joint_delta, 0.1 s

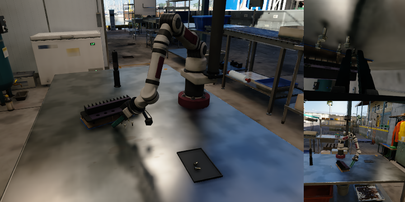R joints -39 57 98 -88 57 131, 445 135 19, 51 -51 -69, 71 71 0, 11. Camera 518 965 480, -25 -88 -40, -96 29 -2

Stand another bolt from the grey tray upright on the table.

R500501500500500500508
